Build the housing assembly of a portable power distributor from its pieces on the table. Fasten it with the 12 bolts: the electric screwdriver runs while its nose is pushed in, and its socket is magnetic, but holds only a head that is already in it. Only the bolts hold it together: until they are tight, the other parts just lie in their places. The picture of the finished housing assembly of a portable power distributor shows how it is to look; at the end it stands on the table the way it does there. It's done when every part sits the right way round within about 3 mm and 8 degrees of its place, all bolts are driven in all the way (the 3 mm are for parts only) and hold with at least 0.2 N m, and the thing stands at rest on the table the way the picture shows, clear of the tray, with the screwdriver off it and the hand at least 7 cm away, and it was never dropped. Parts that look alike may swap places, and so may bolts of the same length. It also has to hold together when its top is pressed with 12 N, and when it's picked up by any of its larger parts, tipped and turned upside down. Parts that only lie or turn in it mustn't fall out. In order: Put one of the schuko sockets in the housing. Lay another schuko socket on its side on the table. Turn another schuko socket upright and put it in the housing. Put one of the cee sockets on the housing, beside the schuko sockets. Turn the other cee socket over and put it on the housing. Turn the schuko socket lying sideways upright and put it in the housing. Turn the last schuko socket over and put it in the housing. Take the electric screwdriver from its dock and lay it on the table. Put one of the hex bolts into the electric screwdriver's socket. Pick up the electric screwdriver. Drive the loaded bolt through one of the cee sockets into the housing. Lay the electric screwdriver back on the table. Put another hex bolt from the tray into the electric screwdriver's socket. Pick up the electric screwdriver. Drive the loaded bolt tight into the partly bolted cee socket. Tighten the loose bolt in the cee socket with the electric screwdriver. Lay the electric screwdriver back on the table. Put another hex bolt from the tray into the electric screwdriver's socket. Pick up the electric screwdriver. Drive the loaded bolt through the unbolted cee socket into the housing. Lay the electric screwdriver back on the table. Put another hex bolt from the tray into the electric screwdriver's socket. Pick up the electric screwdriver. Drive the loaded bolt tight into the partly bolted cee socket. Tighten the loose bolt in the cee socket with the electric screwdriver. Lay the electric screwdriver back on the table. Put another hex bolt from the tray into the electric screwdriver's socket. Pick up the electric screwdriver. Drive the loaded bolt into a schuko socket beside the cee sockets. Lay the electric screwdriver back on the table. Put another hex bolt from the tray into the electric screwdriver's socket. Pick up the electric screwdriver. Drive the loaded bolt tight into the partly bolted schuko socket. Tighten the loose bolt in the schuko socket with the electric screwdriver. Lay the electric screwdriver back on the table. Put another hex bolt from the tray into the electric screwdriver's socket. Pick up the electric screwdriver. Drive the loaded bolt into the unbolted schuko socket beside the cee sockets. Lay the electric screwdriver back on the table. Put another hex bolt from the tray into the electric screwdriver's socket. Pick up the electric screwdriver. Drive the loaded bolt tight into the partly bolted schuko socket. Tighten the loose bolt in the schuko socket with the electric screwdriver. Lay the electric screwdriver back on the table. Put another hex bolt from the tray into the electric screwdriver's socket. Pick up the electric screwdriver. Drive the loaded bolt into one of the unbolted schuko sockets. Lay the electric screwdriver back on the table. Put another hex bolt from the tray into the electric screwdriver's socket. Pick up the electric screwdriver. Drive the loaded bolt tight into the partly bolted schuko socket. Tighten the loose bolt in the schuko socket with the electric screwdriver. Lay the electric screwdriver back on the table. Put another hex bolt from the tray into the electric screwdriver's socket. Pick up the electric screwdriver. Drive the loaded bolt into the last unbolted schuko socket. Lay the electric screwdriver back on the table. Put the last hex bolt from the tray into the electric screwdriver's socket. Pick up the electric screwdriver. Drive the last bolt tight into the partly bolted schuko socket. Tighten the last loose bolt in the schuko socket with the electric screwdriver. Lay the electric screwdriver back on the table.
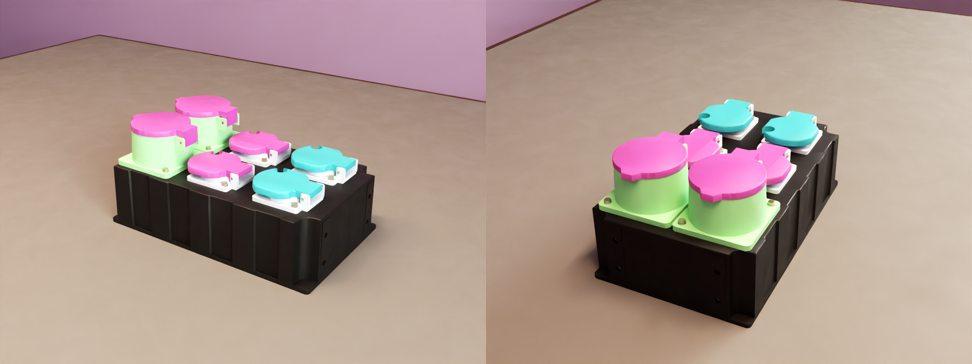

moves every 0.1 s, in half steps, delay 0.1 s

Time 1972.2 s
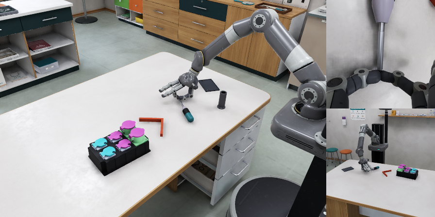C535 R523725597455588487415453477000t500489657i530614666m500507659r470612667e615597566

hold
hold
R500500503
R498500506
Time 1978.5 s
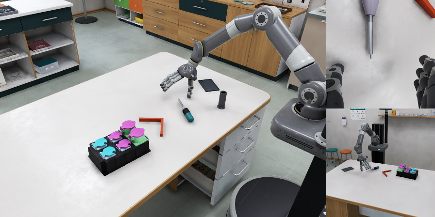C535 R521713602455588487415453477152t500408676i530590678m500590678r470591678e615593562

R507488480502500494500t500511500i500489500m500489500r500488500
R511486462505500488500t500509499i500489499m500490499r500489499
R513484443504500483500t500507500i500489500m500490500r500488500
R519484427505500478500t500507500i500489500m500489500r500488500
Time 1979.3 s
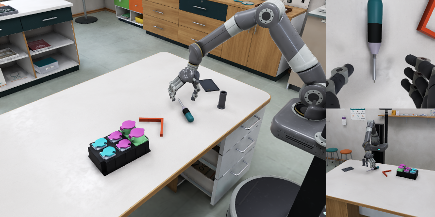C535 R528709578478597494406477474108t500430676i530559678m500561678r470558678e610582542

R517504420507500472500t500509500i500488500m500489500r500488500
R515504429506500477500t500510500i500488500m500488500r500488500
R512502448504500483500t500511500i500488500m500488500r500489500
R511500465503498487500t500511500i500495500m500488500r500495500
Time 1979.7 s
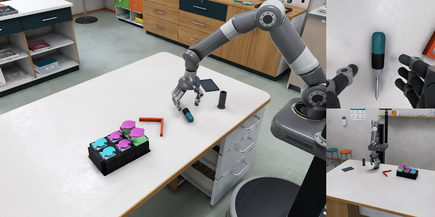C535 R533710560496600499404496473081t500441676i530543678m500545678r470542678e605580526

R507500482t500511500i500495500m500495500r500495500
R504500493501500496500t500512500i500497500m500496500
Rt500512500i500497500e495500491
R500500500500500500500t500502500i500498500m500497500r500498500
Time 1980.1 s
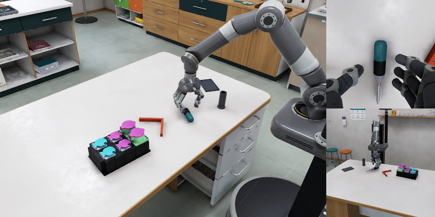C535 R534710558500600500404500473064t500452676i530539678m500539678r470538678e604580524

Rt500509499i500493499m500493499r500494499
Rt500517496i500489498m500489498r500490498
Rt500519496i500490498m500490498r500491498
Rt500514497i500495499m500495499r500495499
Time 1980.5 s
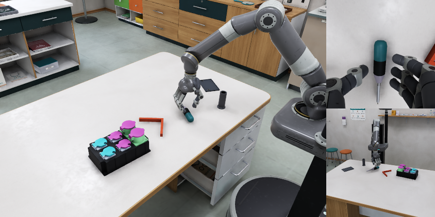C535 R534710558500600500404500473042t500465674i530531677m500531677r470531677e603580523

Rt500492502i500508501m500508501r500508501
Rr500509502
Rm500508501
hold
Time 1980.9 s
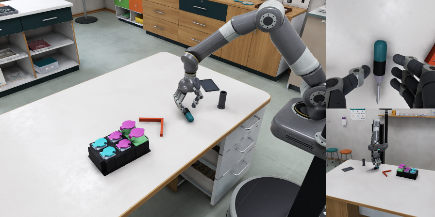C535 R534710558500600500404500473048t500464675i530535677m500535678r470535678e603580523

hold
Rr500501500
R500506500
R501514498
R503524497
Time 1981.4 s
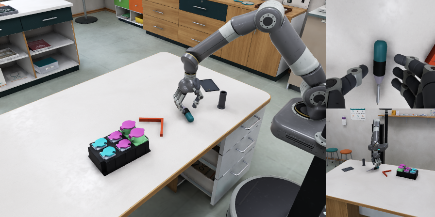C535 R534711558500600500404500473053t500461675i530537678m500537678r470537678e603580523

R503534497
R501540498
R502542501
R503532503
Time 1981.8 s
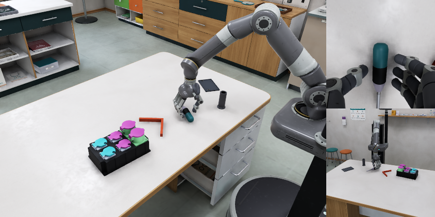C535 R534720558500600500404500473053t500461675i530537678m500537678r470537678e599584525

R503520503
R500508500
hold
hold
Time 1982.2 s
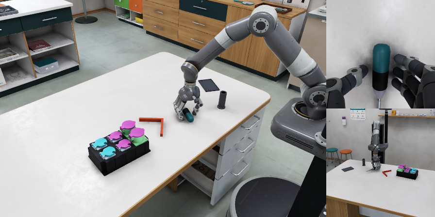C535 R534723558500600500404500473053t500461675i530537678m500537678r470537678e598585525

R500500500t500504500i500496500m500495500r500495500
hold
Ri500496500r500495500
Rt500504500i500496500m500496500r500495500
Rt500504500i500496500m500496500r500495500
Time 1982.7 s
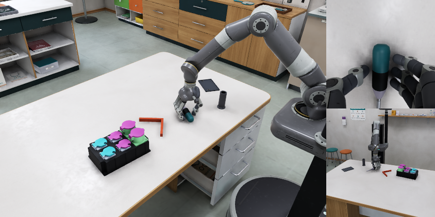C535 R534723558500600500404500473046t500464675i530533678m500533678r470533678e598585525

Ri500496500m500496500r500495500
Rt500504500i500496500m500496500r500495500
Rt500504500i500496500m500496500r500495500
Rm500496500r500495500
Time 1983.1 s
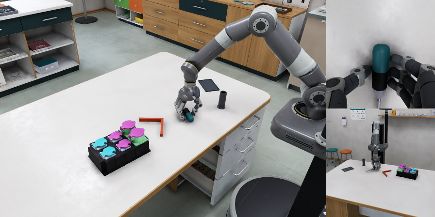C535 R534723558500600500404500473037t500468675i530529677m500528678r470527678e598585525

Rt500504501i500496501m500496501r500501500
Rt500499500m500501500
Rt500500501i500501500m500499500r500498499
Rt500510497i500496498m500494498r500492498
Rt500520493i500491497m500488497r500487497
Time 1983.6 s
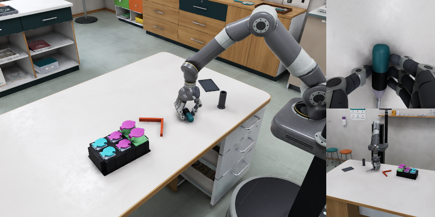C535 R534723558500600500404500473034t500469676i530526678m500526678r470526678e598585525

Rt500526490i500487496m500486496r500485496
Rt500524490m500486495
Rt500524490i500487496m500485495r500485495
Rt500524491
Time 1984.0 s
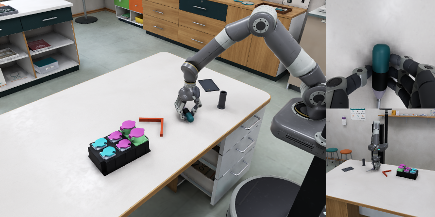C535 R534723558499600500404500472030t500472675i530525678m500525678r470525678e598585525

hold
Rr500484495
hold
hold
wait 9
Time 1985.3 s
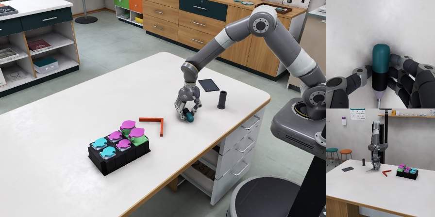C535 R534723558499600500404500472030t500472675i530525678m500525678r470525678e598585525

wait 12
Ri500486496
hold
hold
hold
hold
hold
Rt500523491
hold
hold
hold
hold
hold
hold
hold
hold
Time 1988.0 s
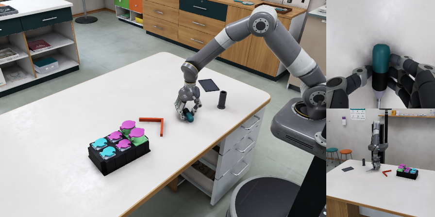C535 R534723558499600500404499472030t500472675i530525678m500525678r470525678e598585525

hold
hold
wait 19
Rt500523492
hold
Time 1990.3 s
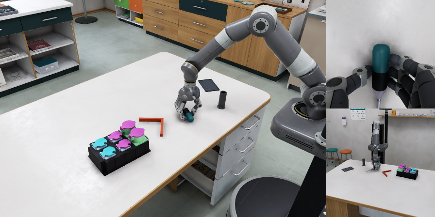C535 R534723558499600500404500472030t500472675i530525678m500525678r470525678e598585525

hold
hold
hold
hold
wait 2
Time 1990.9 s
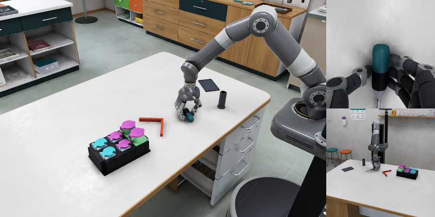C535 R534723558499600500404499472030t500472675i530525678m500525678r470525678e598585525

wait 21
R501492498498500499500
R500482497
R489462491494504500500t500524491r500485495
R481444482488510498500
R468434470483516496500
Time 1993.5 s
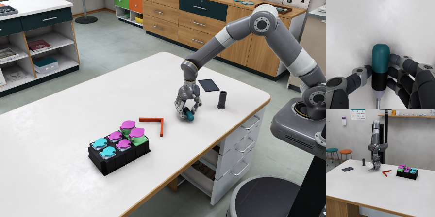C535 R534719557500600498404499474030t500471675i530524678m500524678r470524678e600584525

R451432459478520495500
R444434448474522497500
R447438442471524497500
R449438439469526497500i500487495
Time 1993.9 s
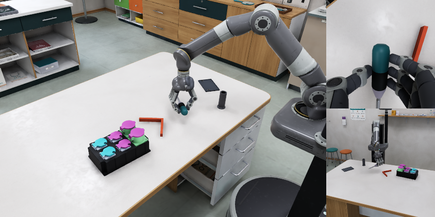C535 R524705548501598482401499488030t500472675i530524678m500524678r470524678e600584526

R446436437469526500500
R442432438469526503500
R440430444469526503500i500487496e493510505
R443432447468524504500
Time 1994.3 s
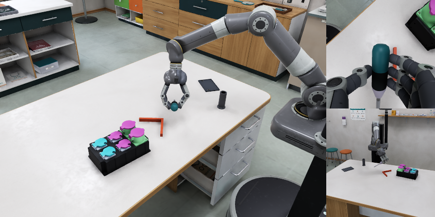C535 R511689532495590458400499510030t500471675i530524677m500524678r470524678e598587528

R447436442468524507500
R445438441470526508500
R441438440471526510500
R442438438471526510500
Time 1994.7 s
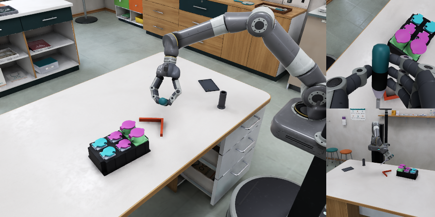C535 R498675519482578440404500528030t500471675i530524677m500524678r470524678e598587529

R447436435471526512500
R449440436472528515500
R449450439470528517500
R443462437469528518500e509488486
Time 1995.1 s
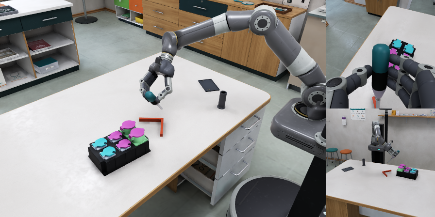C535 R486662505463562430412499547030t500471675i530524677m500524678r470524678e600584528

R437470429471530520500
R434476424471532522500
R435482428472532524500
R442486436476530522500e491510505
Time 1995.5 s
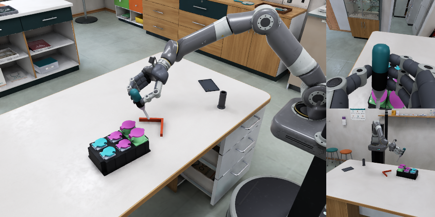C535 R471655489440538430424500565030t500472675i530524677m500524678r470524678e599584525

R446490437479526522500
R449492436481526523500
R450502438482526521500
R452510442484524523500
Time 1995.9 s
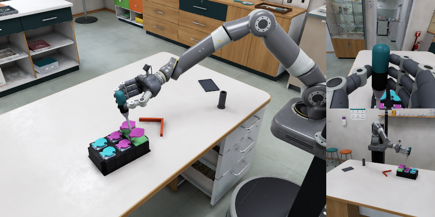C535 R458653475423516438437500578030t500472675i530524677m500524678r470524678e594590525

R459522453486522520500
R473534464491518514500
R487538478495512509500
R496540492
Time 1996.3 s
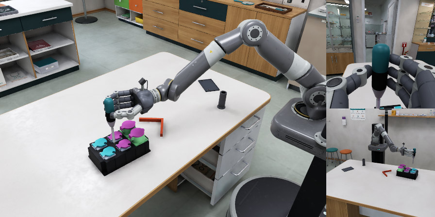C535 R450658466414501449449500586030t500472675i530524677m500524678r470524678e586598520

R500536500
R502524501
R503510500
hold
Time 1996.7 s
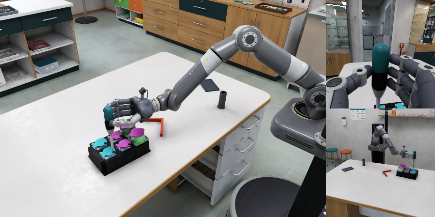C535 R449665466413500450450500587030t500472675i530524677m500524678r470524678e584602519

hold
hold
hold
hold
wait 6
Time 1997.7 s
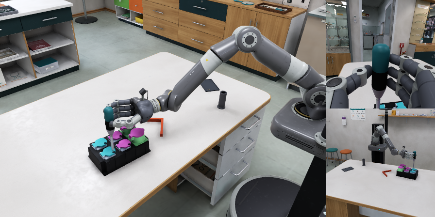C535 R450665466413500450450500587030t500472675i530524677m500524678r470524678e583602519

R500498500499500502500
hold
hold
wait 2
R502498501
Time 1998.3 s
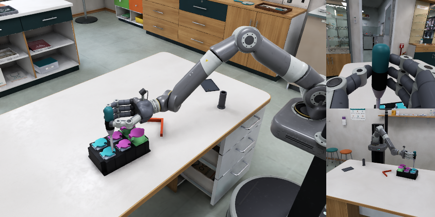C535 R450665466413500450450500587030t500472675i530524677m500524678r470524678e583602519

hold
hold
hold
hold
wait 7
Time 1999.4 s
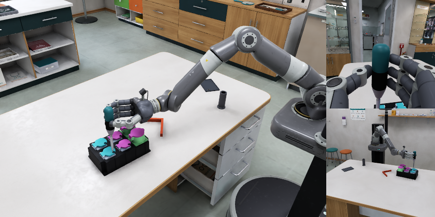C535 R450665466413500450450500587030t500472675i530524677m500524678r470524678e583602520

hold
hold
hold
hold
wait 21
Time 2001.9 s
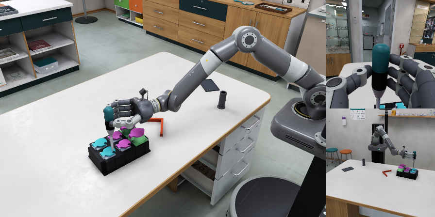C535 R450665466413500450450500587030t500472675i530524677m500524678r470524678e583602520

hold
hold
hold
hold
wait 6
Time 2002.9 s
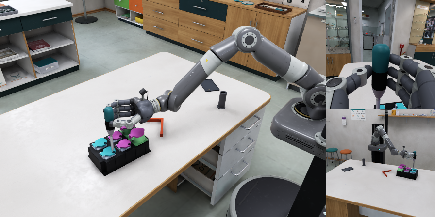C535 R450665466413500450450500587030t500472675i530524677m500524678r470524678e583602520

hold
hold
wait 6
R502500501
R504502501
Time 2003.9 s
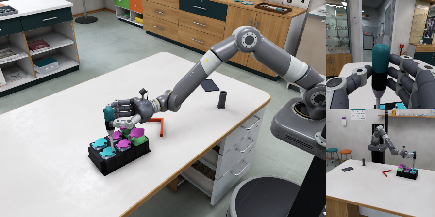C535 R450665466413499450450500587030t500472675i530524677m500524678r470524678e583602520

R506508502
R503512503
R500512503
R502506501
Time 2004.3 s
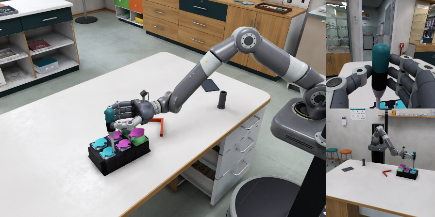C535 R450668467413500450450500587030t500472675i530524677m500524678r470524678e583603520

R503502500i500488496
R503502497
R503502500
R502500504
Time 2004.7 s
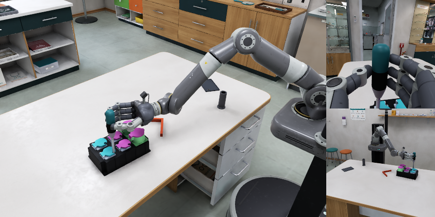C535 R451669466413500450450500587030t500472675i530524677m500524678r470524678e582604520

R499498507
R496498502
R498498496
R504498493
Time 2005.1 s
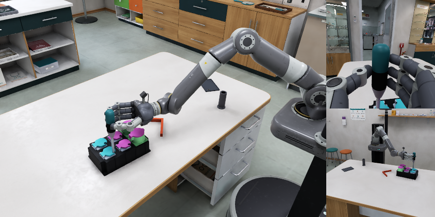C535 R450669467413499450450500587030t500472675i530524677m500524678r470524678e582604520

R505498497
R505498504
R500498506
R496498502
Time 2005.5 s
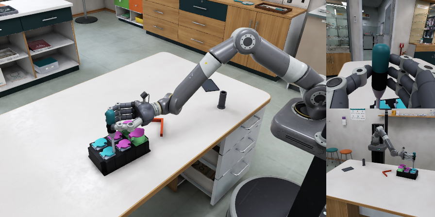C535 R451669467413500450450500587030t500472675i530524677m500524678r470524678e582604520

R495500496
R504500493
R508500496
R506500502
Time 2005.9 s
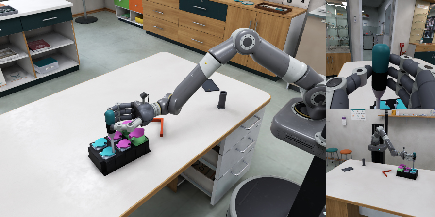C535 R451669466413499450450500587030t500472675i530524677m500524678r470524678e582604520

R502502504
R499504502
hold
R498504499
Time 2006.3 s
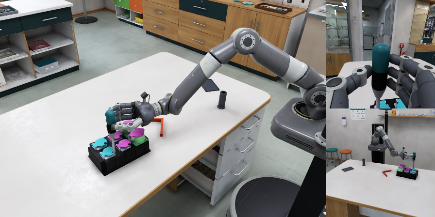C535 R451669466413499450450500587030t500472675i530524677m500524678r470524678e582604520

hold
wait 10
R500500500
R500498500
R499494502
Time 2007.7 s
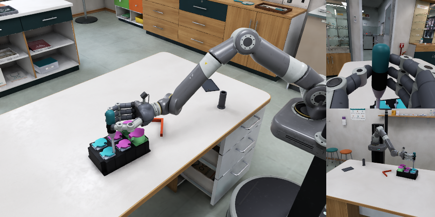C535 R451669466413499450450500587030t500472675i530524677m500524678r470524678e582604520

R499490502
R499488502
hold
hold
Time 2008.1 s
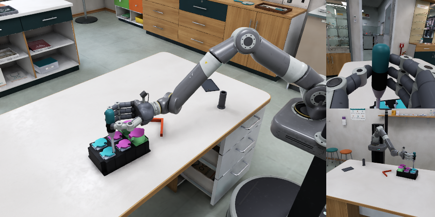C535 R450668466413500450450500587030t500472675i530524677m500524678r470524678e582603520

hold
hold
hold
hold
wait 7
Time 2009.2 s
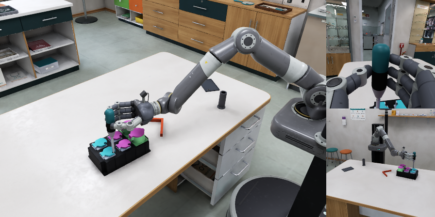C535 R450668466413500450450500587030t500472675i530524677m500524678r470524678e582603520

hold
hold
hold
hold
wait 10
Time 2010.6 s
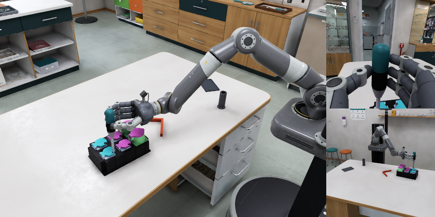C535 R450668466413500450450500587030t500472675i530524677m500524678r470524678e582603520

hold
hold
hold
hold
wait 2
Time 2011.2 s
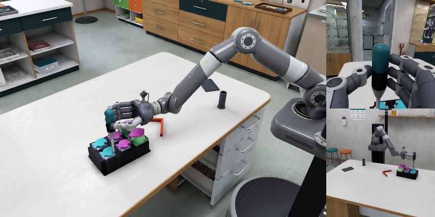C535 R450668466413500450450500587030t500472675i530524677m500524678r470524678e582603520

hold
hold
hold
hold
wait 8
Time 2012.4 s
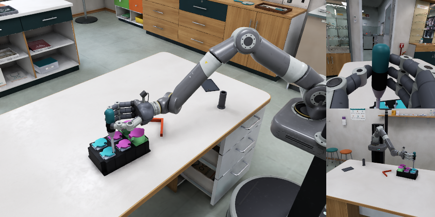C535 R450668466413500450450500587030t500472675i530524677m500524678r470524678e582603520

hold
Rt500525490
hold
hold
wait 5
